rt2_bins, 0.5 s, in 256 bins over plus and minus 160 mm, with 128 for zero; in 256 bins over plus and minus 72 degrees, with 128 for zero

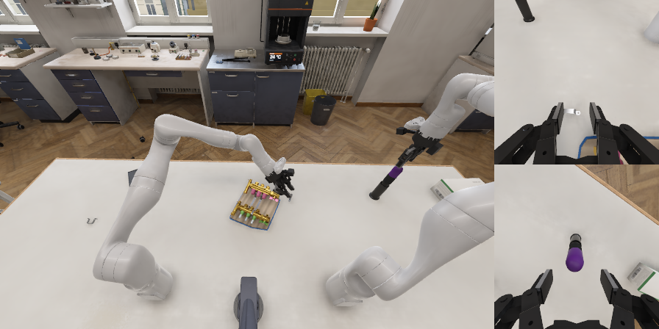R 479 -639 263, 0 0 -100, 50 -86 0, 71. L 449 -184 77, -28 -65 -71, -92 40 0, 40. Camera -81 2 826, 68 2 -73, 3 -100 0

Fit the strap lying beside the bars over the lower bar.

0 128 128 128 128 128 128 44 133 120 123 128 128 128 136
